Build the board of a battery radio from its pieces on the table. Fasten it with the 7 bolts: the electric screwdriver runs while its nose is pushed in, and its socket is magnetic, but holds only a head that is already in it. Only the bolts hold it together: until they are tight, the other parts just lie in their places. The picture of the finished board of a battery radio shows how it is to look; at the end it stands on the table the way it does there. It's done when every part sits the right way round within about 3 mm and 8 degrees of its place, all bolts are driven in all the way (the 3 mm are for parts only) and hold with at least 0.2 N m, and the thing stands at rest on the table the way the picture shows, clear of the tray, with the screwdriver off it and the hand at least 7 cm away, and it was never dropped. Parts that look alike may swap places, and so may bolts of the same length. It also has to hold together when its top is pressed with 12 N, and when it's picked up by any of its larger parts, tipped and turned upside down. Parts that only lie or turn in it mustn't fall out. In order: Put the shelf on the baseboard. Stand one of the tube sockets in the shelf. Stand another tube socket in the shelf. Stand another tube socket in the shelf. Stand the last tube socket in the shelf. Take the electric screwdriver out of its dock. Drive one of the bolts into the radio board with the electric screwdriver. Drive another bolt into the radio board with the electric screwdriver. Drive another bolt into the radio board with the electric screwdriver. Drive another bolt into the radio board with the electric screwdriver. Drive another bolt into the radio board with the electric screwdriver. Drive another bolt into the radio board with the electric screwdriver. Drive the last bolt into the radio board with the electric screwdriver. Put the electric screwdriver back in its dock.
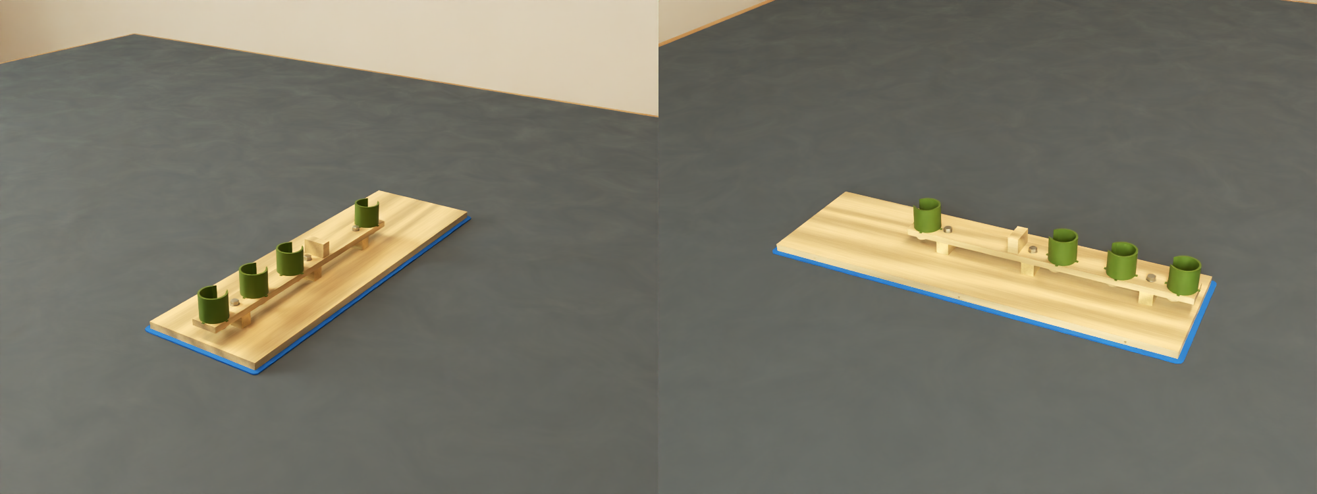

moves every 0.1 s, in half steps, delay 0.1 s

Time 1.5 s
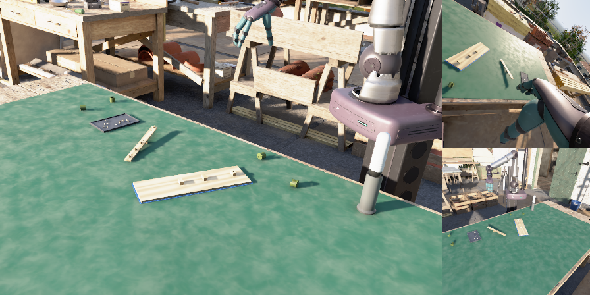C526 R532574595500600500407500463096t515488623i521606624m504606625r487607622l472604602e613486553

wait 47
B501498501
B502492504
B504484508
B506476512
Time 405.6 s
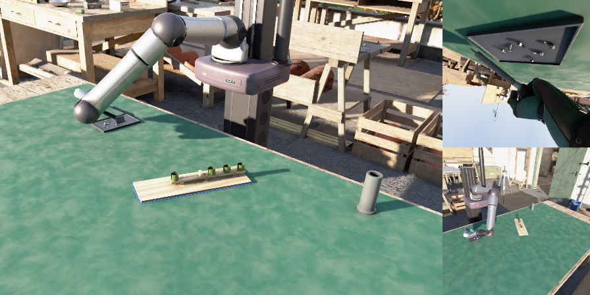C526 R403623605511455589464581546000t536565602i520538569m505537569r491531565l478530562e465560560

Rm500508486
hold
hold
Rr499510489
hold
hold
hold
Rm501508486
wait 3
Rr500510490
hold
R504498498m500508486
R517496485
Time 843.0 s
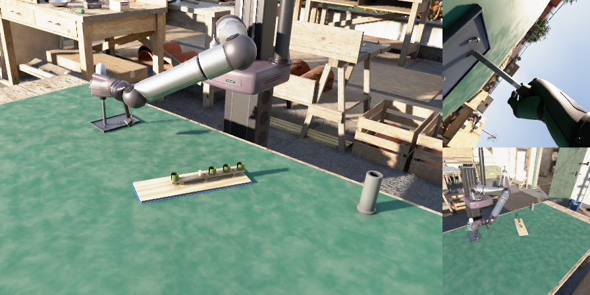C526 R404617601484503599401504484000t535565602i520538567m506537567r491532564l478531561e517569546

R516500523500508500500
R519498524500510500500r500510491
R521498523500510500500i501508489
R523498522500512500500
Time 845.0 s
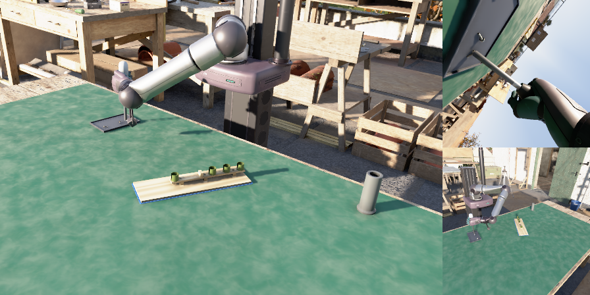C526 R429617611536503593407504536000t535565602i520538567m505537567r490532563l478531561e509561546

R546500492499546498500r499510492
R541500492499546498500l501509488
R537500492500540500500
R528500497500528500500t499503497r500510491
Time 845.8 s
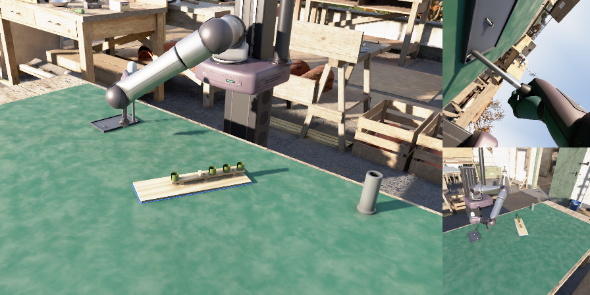C526 R440617608566504575425505566000t535566601i520538567m505537567r491532563l478531561e499560547

hold
hold
R502498504
R502494504t499502499r499510492
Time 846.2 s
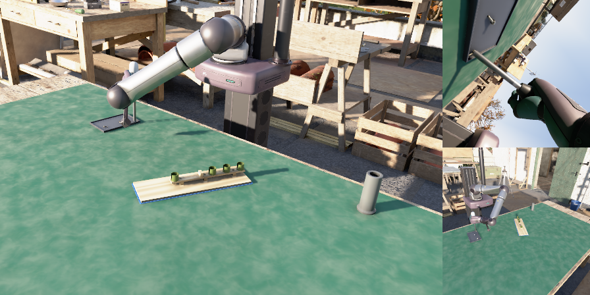C526 R441617608566504575425504566000t535566601i520539567m506537567r491532563l478531561e500559547

R496490505499496494500
R481488512493488486500m500508489
R466490517486478478500
R454496524480470474500t499502500
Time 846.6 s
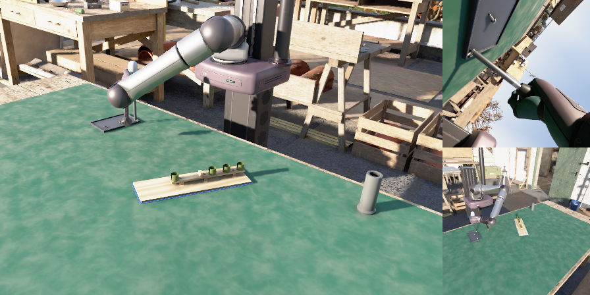C526 R440616608564503577423508564000t535565601i520539567m506537567r491532564l478531561e500559547

R449502524478466471500r498510491
R448506522477466469500m499508490
R449508519477464469500
R448510518475464470500t499503498
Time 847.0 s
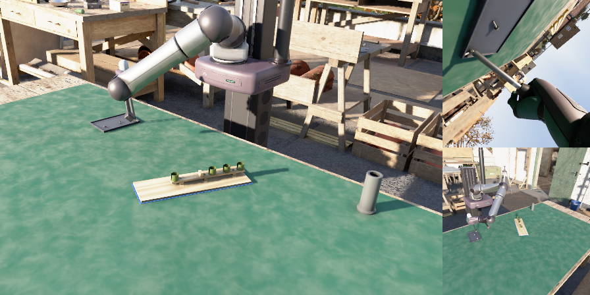C526 R432616612551502586417527548000t535565603i520539567m505537567r490532564l478531561e499552549

R447510514475464470500
R447514511475464470500l500508489
R447516507475466470500
R449518506475466470500
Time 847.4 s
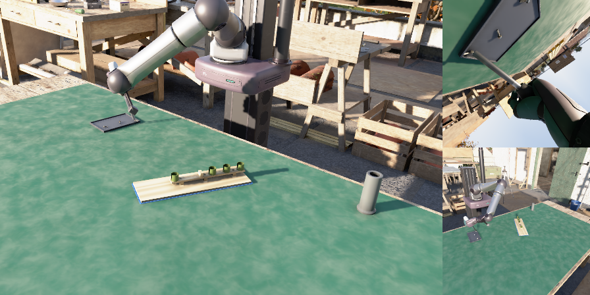C526 R423619614535506594416546528000t535565602i520539567m505537568r490532564l478531561e496544551

R449520502475466470500t499503497m500508489r499510492
R450522499475464470500
R451524496475464470500
R454526494476466472500t499503498
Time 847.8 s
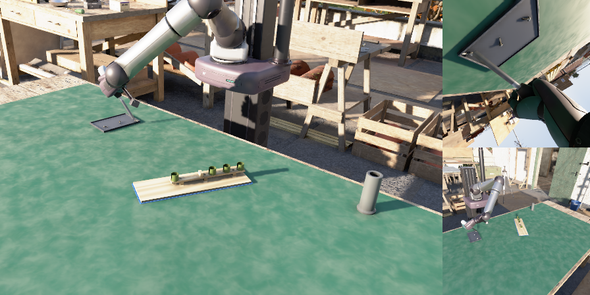C526 R415622614519513597422562507000t535565601i520539567m505537568r490532564l478531561e490537556

R456528493478466471500r500510491
R459530490476468472500t499503499
R460530487476468472500
R462532483476468472500m501508489
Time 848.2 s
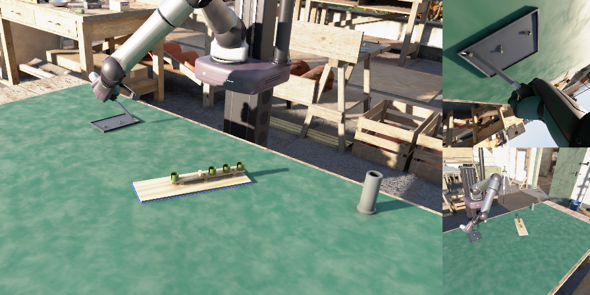C526 R407627613504522598433573487000t535565602i520539567m505537567r491532564l478531561e484531561

R464534483478466471500
R467536479478466471500i501507489
R469538475476468472500
R473538474476468472500m500508489
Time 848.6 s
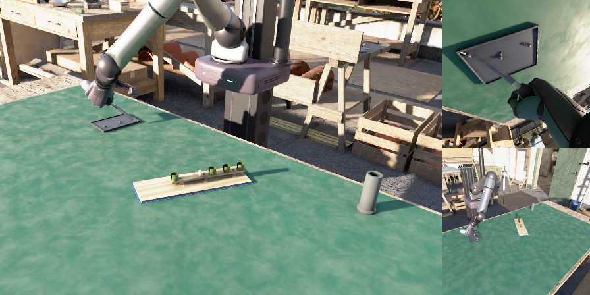C526 R401633610492532594449580468000t535565602i520539567m506537567r491532564l478531561e476526568

R476534474477472473500
R485522483484480481500
R490512489r499510491
Rl501509488
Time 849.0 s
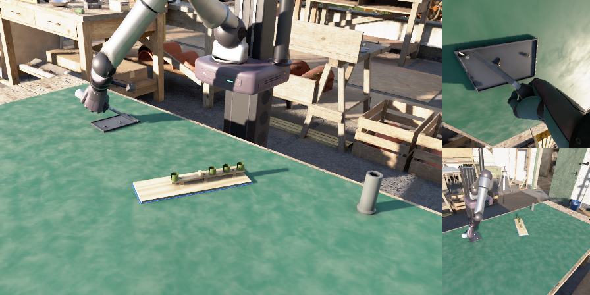C526 R397639606484543589465582454000t535565602i520538567m506537567r491532564l478531561e467523576

hold
hold
hold
Rm499508489r498510492
hold
hold
hold
Rm500508489
hold
hold
Rr499510491
hold
hold
hold
hold
hold
Rr500510492
hold
Rm501508489
hold
hold
Rm500508489r499510491
Rl500508489
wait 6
Rr498510491
hold
hold
R501498502496496500500m499508489
R498504505488490502500
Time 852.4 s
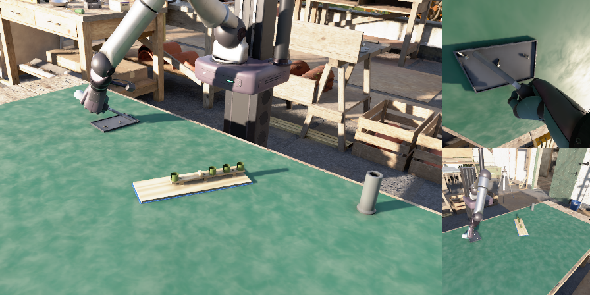C526 R397639606483544588466582453000t535565602i520538567m506537567r490532563l478531561e466523577

R495508507478482505500t499503497
R493512508471476506500
R494512505467474506500r499510492
R498512501463474506500
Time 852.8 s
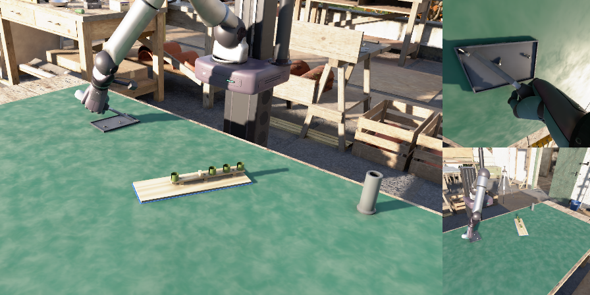C526 R396641606476550583469577444000t535566601i520538567m505537567r490532563l478531561e465520580

R500510496463478506500t499503499m500508489
R504506495473484505500l501509488
R506502495484490504500r500510491
R507500492492490502500
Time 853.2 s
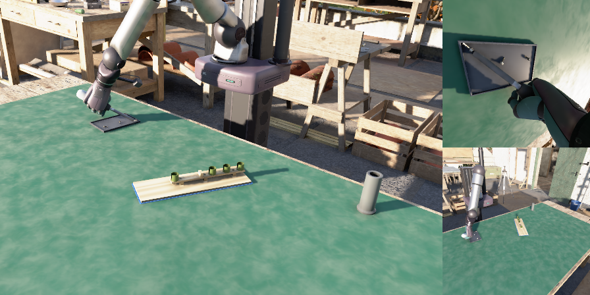C526 R395643605465563570474565428000t535565601i520538567m505537568r490532564l478531561e462515589

R506500490496490500500
R503498487498486501500m501508489
R503498489504490500500
R504498495515498499500
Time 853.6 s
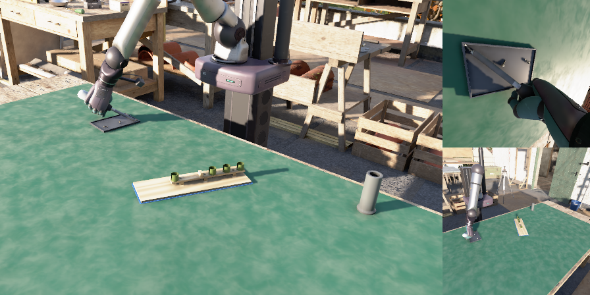C526 R396644604461565566478562425000t535565602i520538567m505537567r491532564l478531561e462514591

R505496504529510496500
R505494509539518498500
R506492511544522498500
R507488510547522500500
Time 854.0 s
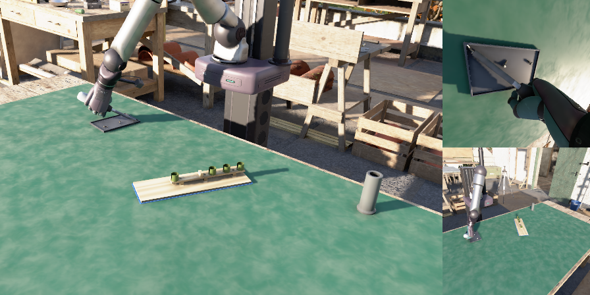C526 R396643604464557573478571433000t535565602i520538567m506537567r491532564l478531561e464517584

R507486510547522503500m500508488r499510492
R507482510547522505500
R509478509547522507500
R508476507547522507500
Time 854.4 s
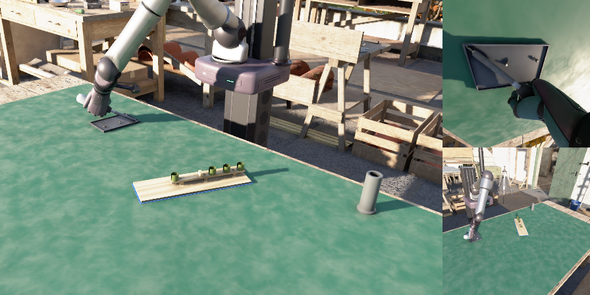C526 R397641606473538589472585455000t535565602i520538567m506537567r491532564l478531561e469526573

R509476504547522507500m499508489
R511476503547522507500r498510491
R511478503547522507500
R512478501547522507500
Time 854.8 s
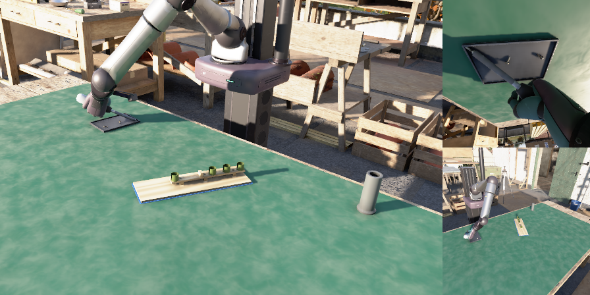C526 R399637607483513598465592481000t535565602i520538567m505537567r491532564l478531561e472536564

R512478501547522507500
R511480499547522507500m500508489
R511480499547522507500
R512482496547522507500r499510492
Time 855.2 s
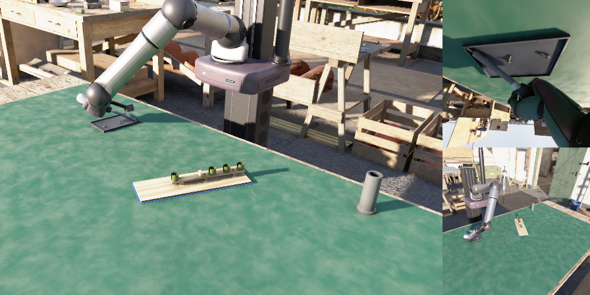C526 R401633607495488599461592509000t535565602i520538567m505537567r490532563l478531561e472548559

R512482496547522507500
R511482494547522507500
R510482493547522507500
R509482491547522507500
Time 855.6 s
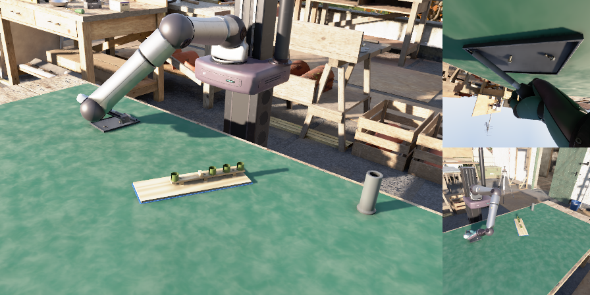C526 R403629606507464593461585536000t535565602i520538567m505537567r490532564l478531561e470561556

R509482491542520508500
R508486494530514505500r500510492l500508489
R505488497
R504490500m501508489
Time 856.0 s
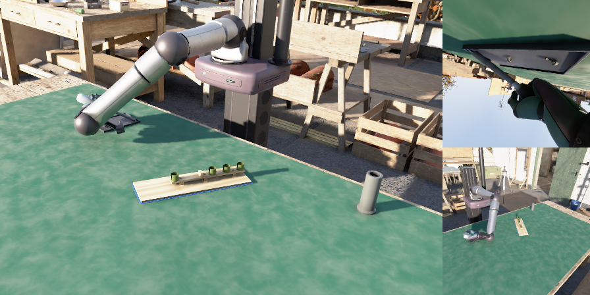C526 R405626604517445581463573558000t535565602i520538567m505537567r491532564l478531561e467574557

hold
R502492504
Rm500508489
R499494503
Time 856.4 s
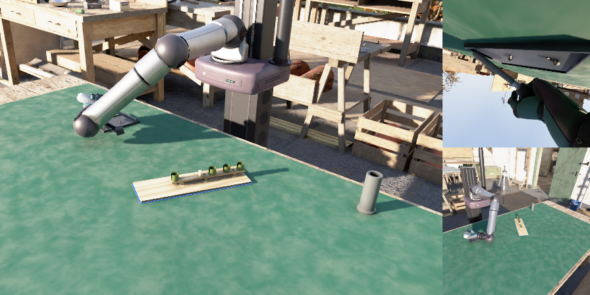C526 R405625604519442579464571560000t535565602i520538567m506537567r491532564l478531561e467575557

R496494500498500501500
R490490503494498501500r499510491
R488488504486494498500l501509489
R488482508476488497500
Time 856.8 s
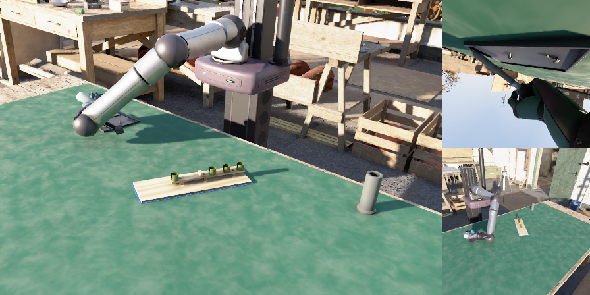C526 R405624604519442580464571560000t535565602i520538567m506537567r491532564l478531561e467574558

R491482509471486497500e522436491
R495486507476488497500
R497492504484494499500
hold
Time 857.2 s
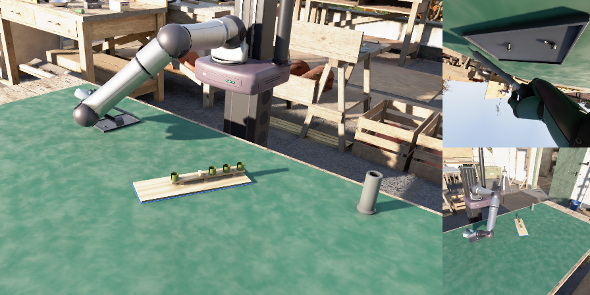C526 R403622605513452587462578549000t535565602i520538567m506537567r491532563l478531561e469566556

hold
hold
Rr498510492
hold
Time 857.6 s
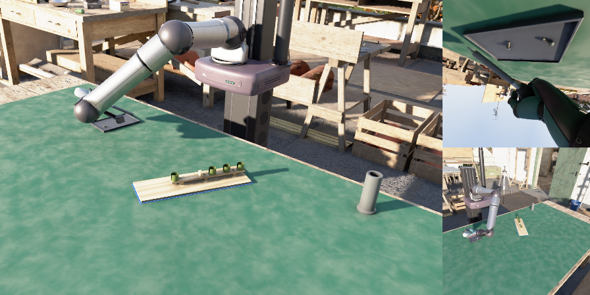C526 R403622605512455588461580546000t535565602i520538567m506537567r491532563l478531561e470564556

Rm499508490
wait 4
Rm500508489r499510491
Rl500508488
hold
Rr500510492
hold
hold
hold
Rm501508489
hold
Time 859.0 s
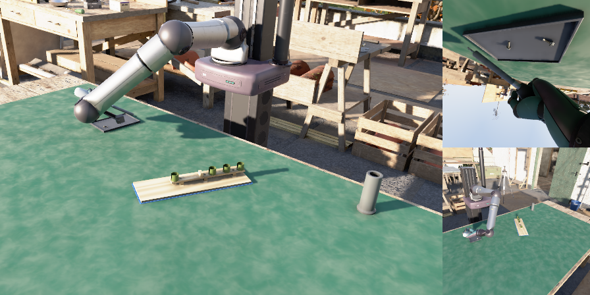C526 R403622605512455588461580546000t535565602i520538567m506537567r491532564l478531561e470564556

hold
Rt498503499
Rr499510491
Rm500508489
Rt499503498
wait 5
Rr498510492
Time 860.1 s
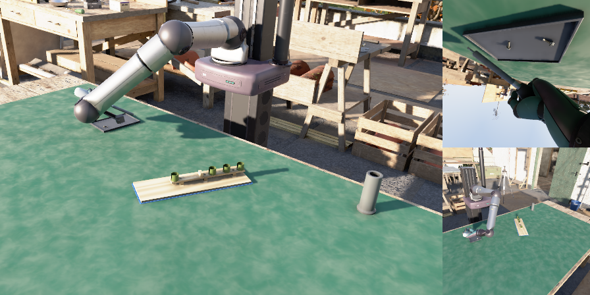C526 R403622605512455588461580546000t535565602i520538567m505537567r490532564l478531561e470564556

Rt499504497m499508489
hold
hold
hold
hold
Rm500508489r499510492l501509489
hold
hold
Rr500510491
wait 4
Rm501508489
hold
hold
hold
Rm500508489r499510492
Rl500508488
hold
hold
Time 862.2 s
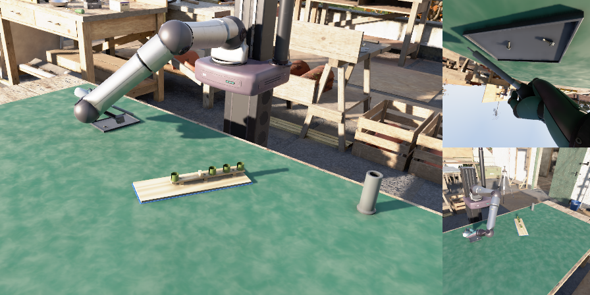C526 R403622605512455588461580546000t535565602i520538567m506537567r491532564l478531561e470564556

hold
hold
Rr498510491
hold
hold
Rm499508489
Rt500503498
hold
Rr499510492
Rm500508489
Rl501509488
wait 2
Rr500510492
Rt499503498
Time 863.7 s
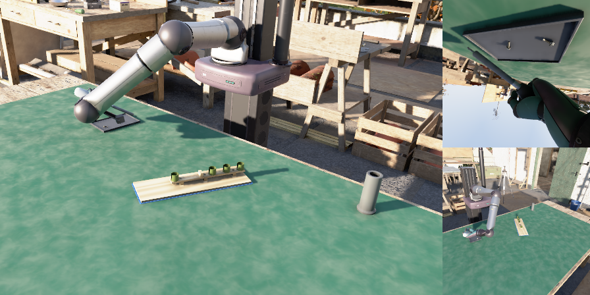C526 R403622605512455588461580546000t535565602i520538567m505537567r491532564l478531561e470564556

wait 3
Rm501508489
hold
hold
Rm500508489r499510491
Rt498503499
hold
R508498494497498499500
R519498479496496497500
R529500460492490493500
R537504440486482489500r498510492l500508489
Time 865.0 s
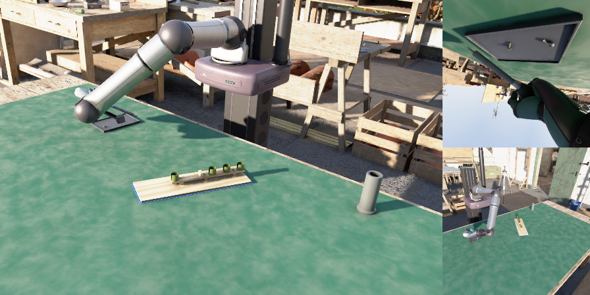C526 R403622604511455589461580546000t535565602i520538567m506537567r491532563l478531561e471564556

R538508431478474484500
R537512424475468482500
R537514424471466479500
R537516423468464478500t499504497
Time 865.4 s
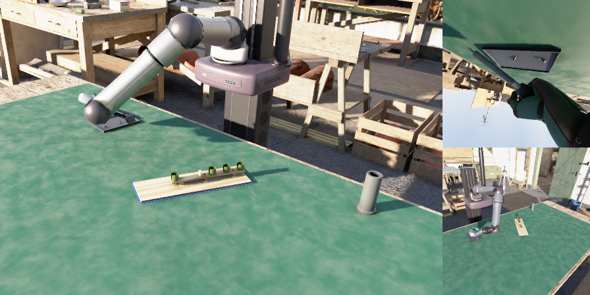C526 R408623595498462593463586534000t535565602i520538567m506537567r490532564l478531561e479557553

R537514423468462478500m499508489
R538514422468462478500r499510491
R540512421468460478500
R540512421467460479500m500508489
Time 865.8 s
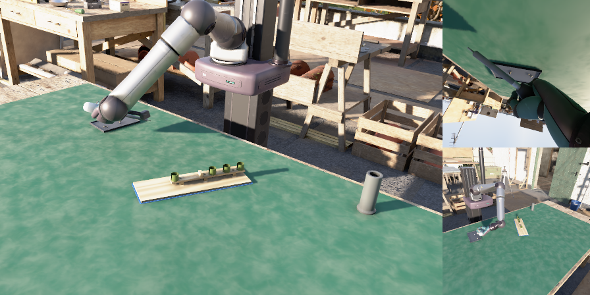C526 R413627582476478595468594513000t535565602i520538567m505537567r490532564l478531561e487548553

R540510421467460479500
R542510420467462479500
R544508419468460481500r500510492
R546506420468460481500
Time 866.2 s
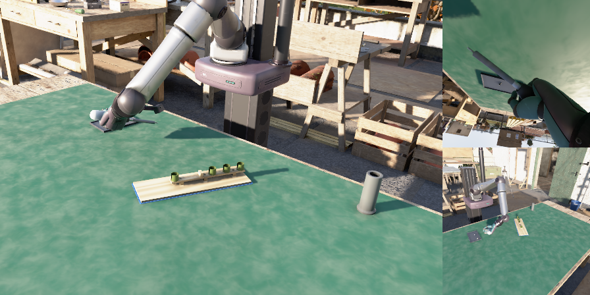C526 R418630570455497589478597492000t535565602i520538567m505537567r490532563l478531561e495537555

R548502419468460481500
R547500422468460481500
R548498423468460481500
R550494422468460481500
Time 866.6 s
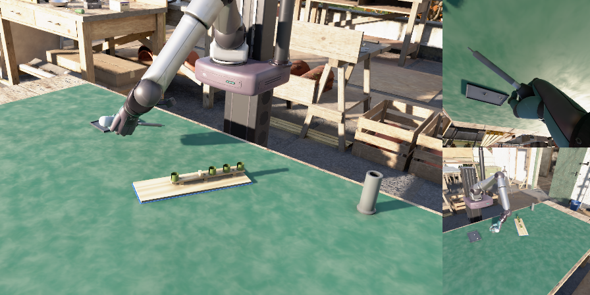C526 R425631556438516577492596473000t535565602i520538567m505537567r491532564l478531561e500528559

R553492423466460482500l501509488
R554490425467460483500
R555490429467460483500
R558488429467460483500
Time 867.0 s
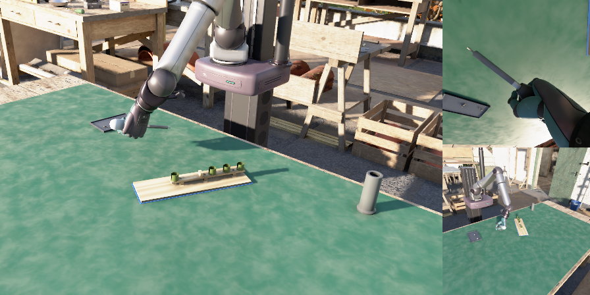C526 R432631543426534558508590457000t535565602i520539567m505537567r491532564l478531561e503519564

R561484430465460484500m501508489r499510491
R564478431466460486500e514454536
R566474432466460486500
R570472435464460487500m500508489
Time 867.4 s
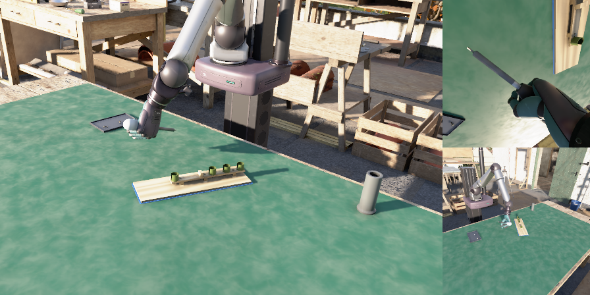C526 R440630531419548534525580446000t535565602i520538567m506537567r491532563l478531561e506512570

R573472436464460487500
R574472439464460487500
R573468442465460489500
R572466447463460490500
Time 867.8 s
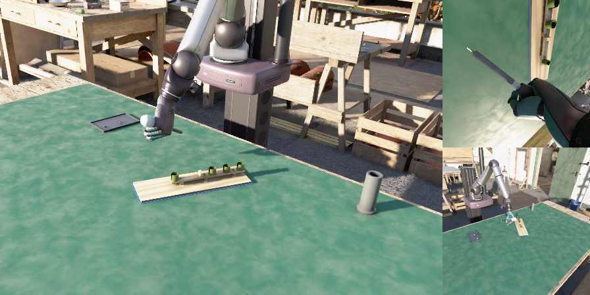C526 R451627520418556507541568439000t535565602i520538567m506537567r491532563l478531561e508506576

R570464448463460490500r498510492
R571462450461460491500
R569460451462462492500
R573460453461462493500
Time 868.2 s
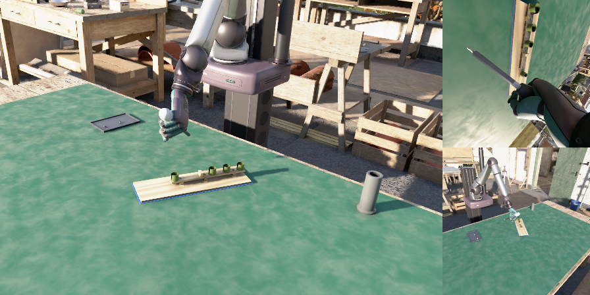C526 R462622510422559478557554438000t535565602i520538567m506537567r490532564l478531561e512503580

R573460458461464493500e517492511
R573460462461464493500
R570458466460464496500t500503498l500508489
R571456468458464497500r499510492
